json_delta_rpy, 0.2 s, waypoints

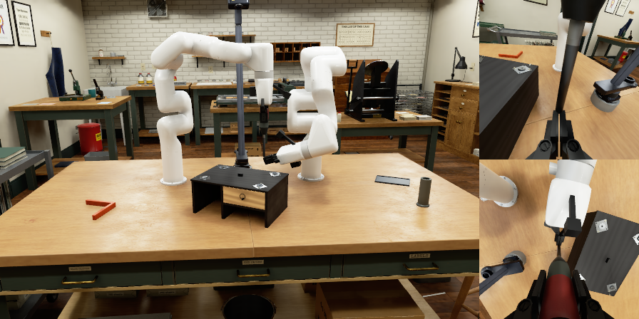R 260 82 339, 1 2 -100, 98 -22 0, 36. L 267 104 157, -38 -86 -33, -92 36 13, 2. Camera 1756 -84 585, -96 4 -27, 5 100 -1

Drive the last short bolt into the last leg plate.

{"right": {"position": {"x": 0.6, "y": 0.0, "z": 1.2}, "rotation": {"roll": 0.0, "pitch": 0.0, "yaw": -24.5}, "grip": 0.00}, "left": {"position": {"x": 0.8, "y": -0.5, "z": 0.1}, "rotation": {"roll": -1.5, "pitch": -3.3, "yaw": 0.1}, "grip": 0.00}}
